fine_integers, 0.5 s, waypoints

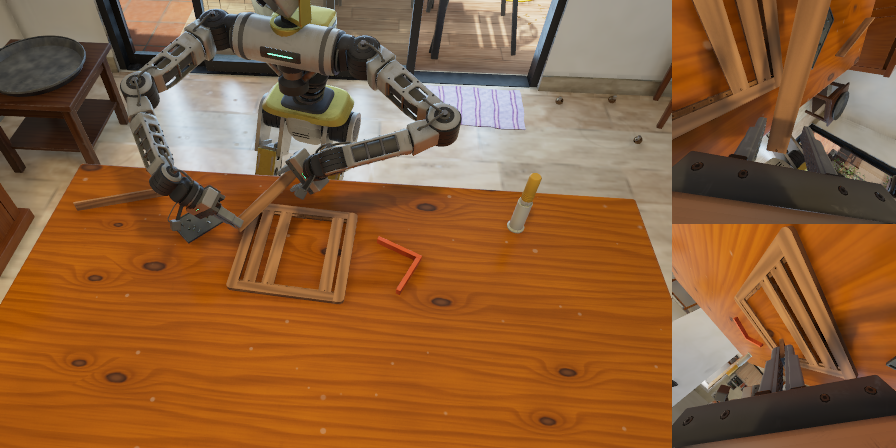R 512 24 117, -15 73 -67, -18 -68 -71, 5. L 334 97 130, -18 -69 -71, -19 -68 71, 48. Base. Camera 1267 555 1171, -61 -21 -77, -32 95 0
51210,2412,11670,-23117,1358,2703,526,33418,9719,12963,23368,-3105,-1163,4826,0,0,0

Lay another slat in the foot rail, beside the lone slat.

51177,2412,11644,-23112,1369,2733,26,33003,8434,11647,23375,-3101,-1162,4826,0,2,1
